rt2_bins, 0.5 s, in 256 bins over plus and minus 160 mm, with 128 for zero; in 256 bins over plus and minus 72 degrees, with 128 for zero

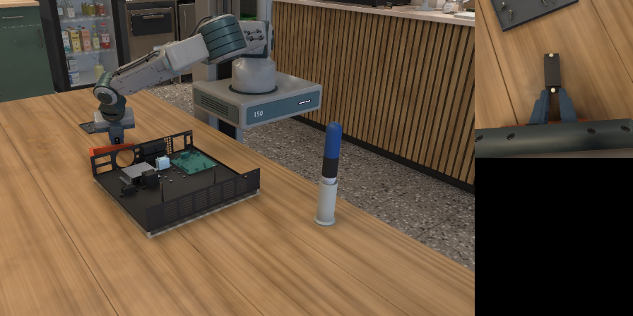R -55 -444 777, -45 16 -88, 30 95 3, 15. Base. Camera 1146 -868 1304, -72 54 -43, 59 81 0

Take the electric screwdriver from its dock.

0 129 128 134 128 128 128 227 128 128 128
